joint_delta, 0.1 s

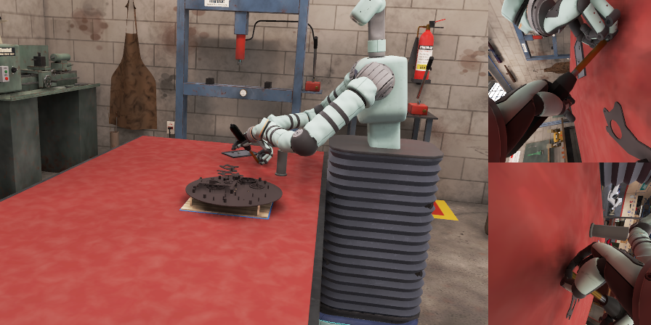R joints 36 39 -45 92 97 -58 -96, 474 -74 2, 58 32 -75, -59 80 -11, 0, tips 15 35 89, 16 45 90, 6 38 52. L joints 46 28 -54 92 23 -39 -4, 564 -9 72, 74 -1 -68, -16 97 -19, 0, tips 14 -58 96, 18 -62 106, 4 -31 101. Torso joints 242. Base. Camera 215 1853 501, 16 -96 -25, -98 -17 5

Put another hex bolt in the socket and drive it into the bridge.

R503496500493502500497500t500501499i500500499m500500500 L497498502501492498500500t504478482i499508498m501505497
